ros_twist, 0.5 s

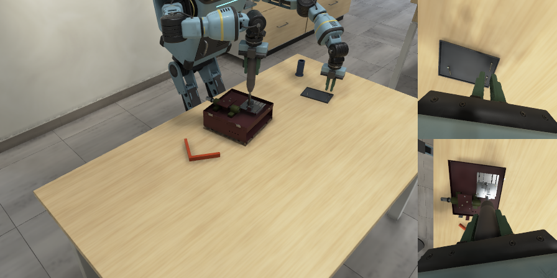R 503 -241 1057, 0 0 -100, 87 49 0, 36. L 627 258 816, 0 0 -100, 96 28 0, 13. Base. Camera 1332 -1324 1768, -55 55 -62, 71 70 0

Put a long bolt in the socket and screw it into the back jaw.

right_twist: {linear: {x: 0.002, y: 0.000, z: -0.009}, angular: {x: 0.00, y: 0.00, z: 0.00}}
right_gripper: {position: 0.000}
left_twist: {linear: {x: 0.000, y: 0.000, z: 0.000}, angular: {x: 0.00, y: 0.00, z: 0.00}}
left_gripper: {position: 0.013}
cmd_vel: {linear: {x: 0.000, y: 0.000}, angular: {z: 0.000}}
